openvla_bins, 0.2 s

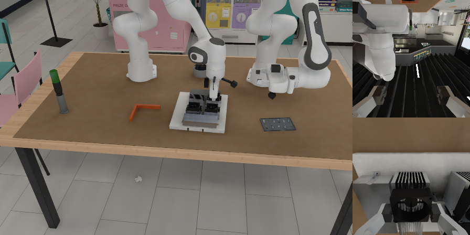R 191 -116 1616, 3 81 58, -18 58 -80, 52. L 363 -179 1404, -99 -5 13, -13 59 -80, 75. Camera 939, -3 -81 -59

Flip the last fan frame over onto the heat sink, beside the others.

128 128 128 128 128 128 199 129 131 129 133 131 124 110
